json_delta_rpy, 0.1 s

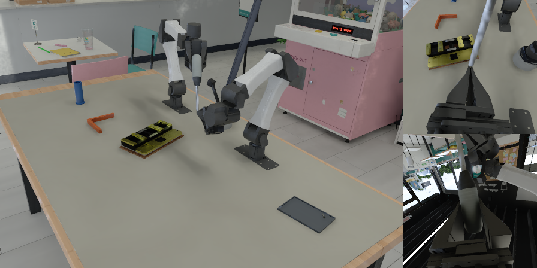R 188 58 311, 50 87 -3, -87 50 0, 37. L 230 141 170, 12 -85 -51, -97 0 -23, 2. Camera 965 1171 723, -52 -72 -45, -82 58 3

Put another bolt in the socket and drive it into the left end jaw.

{"right": {"position": {"x": 0.0, "y": 0.2, "z": -0.4}, "grip": 0.36}, "left": {"position": {"x": -0.5, "y": -0.2, "z": 0.6}, "grip": 0.00}}
